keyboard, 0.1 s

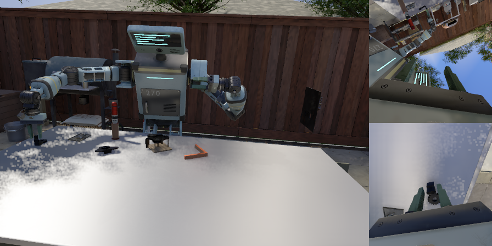R -771 463 1228, 0 100 0, -99 0 -16, 32. L 61 153 1297, -100 0 2, -1 -58 -82, 72. Base. Camera 522, 1 28 96, 100 -5 0

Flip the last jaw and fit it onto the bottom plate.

R> f8
